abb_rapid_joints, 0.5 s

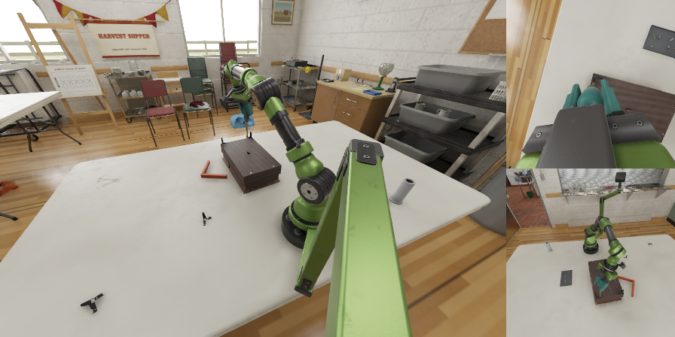R joints 22 43 -29 50 -30 96 34, 416 -387 254, -11 -37 -92, -97 26 1, 39. Camera 16 421 561, 33 -73 -60, -91 -41 0
MoveAbsJ [21.7,43.4,-29.5,49.8,-29.7,96.1,33.8], vmax, fine, tool0;
g_MoveTo 38.5;

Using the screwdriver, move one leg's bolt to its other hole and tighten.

MoveAbsJ [21.5,43.3,-29.4,50.1,-29.5,96.0,34.1], vmax, fine, tool0;
g_MoveTo 28.5;
